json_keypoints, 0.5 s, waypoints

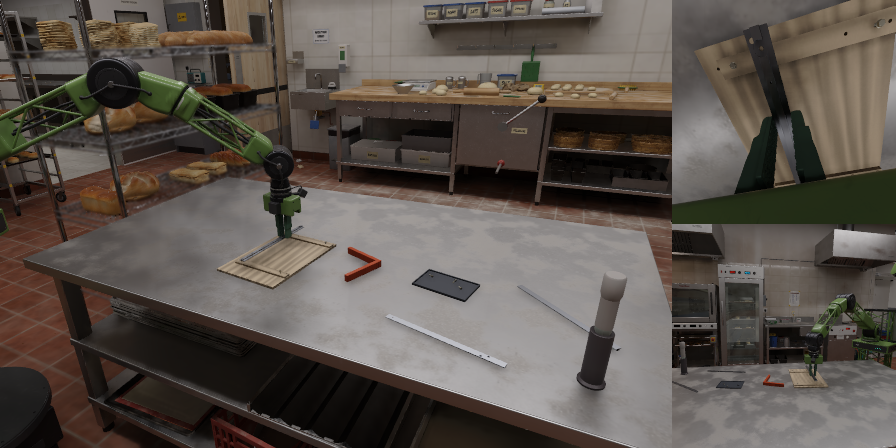R 1086 105 38, 0 1 -100, 81 -59 0, 18. Base. Camera 1190 -1183 601, 4 93 -38, 100 -6 -3
{"arm": {"points": [1085.5, 103.9, 158.1, 1070.5, 116.2, 38.1, 1101.5, 93.6, 38.1]}, "base": [0.0, 0.0, 0.000]}

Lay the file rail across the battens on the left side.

{"arm": {"points": [1080.8, 98.3, 135.9, 1069.5, 107.5, 15.9, 1092.8, 90.5, 15.9]}}
